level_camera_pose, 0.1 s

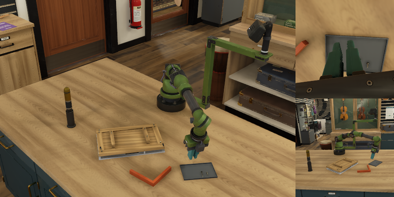R 199 980 1203, -9 97 23, 94 0 34, 12. Camera 1051, 0 50 87, 100 0 0
R550745551491597523594500534012

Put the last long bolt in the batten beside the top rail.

R554745545496599514597501522012
